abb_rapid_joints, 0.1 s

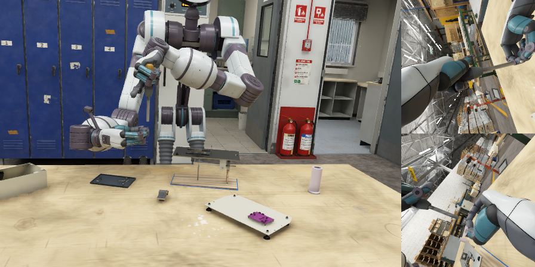R joints 39 13 16 75 98 -81 16, 744 -240 229, -16 98 14, 98 17 -6, 0, tips 24 51 133, 28 66 135, 9 55 86. L joints 79 2 -67 95 -7 -83 -8, 795 -206 397, 77 49 -40, -55 83 -5, 0, tips 85 -118 98, 31 -41 86, 8 -44 69. Torso joints 519. Base. Camera 1966 -312 532, -95 20 -24, 19 98 6
T_ROB_R: MoveAbsJ [39.1,12.7,16.2,74.6,98.1,-80.8,16.2], vmax, fine, tool0;
T_ROB_R: g_MoveTo 0.0;
T_ROB_R: Set_thumb [24.4,50.5,132.9];
T_ROB_R: Set_index [27.7,66.2,134.9];
T_ROB_R: Set_middle [9.0,54.8,86.0];
T_ROB_L: MoveAbsJ [78.8,1.9,-66.7,94.6,-7.3,-82.5,-8.2], vmax, fine, tool0;
T_ROB_L: g_MoveTo 0.0;
T_ROB_L: Set_thumb [84.9,-117.6,97.8];
T_ROB_L: Set_index [30.8,-40.6,85.8];
T_ROB_L: Set_middle [7.6,-44.0,69.0];
Set_torso [518.8];
Set_base [0.0,0.0,0.0];

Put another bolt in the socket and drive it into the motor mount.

T_ROB_R: Set_thumb [24.6,52.0,132.1];
T_ROB_R: Set_index [27.7,64.5,134.5];
T_ROB_R: Set_middle [9.0,54.8,85.7];
T_ROB_L: MoveAbsJ [78.8,1.9,-66.5,94.6,-7.1,-82.6,-8.2], vmax, fine, tool0;
T_ROB_L: Set_thumb [83.5,-118.0,98.4];
T_ROB_L: Set_index [31.2,-41.4,79.5];
T_ROB_L: Set_middle [7.4,-48.5,68.5];
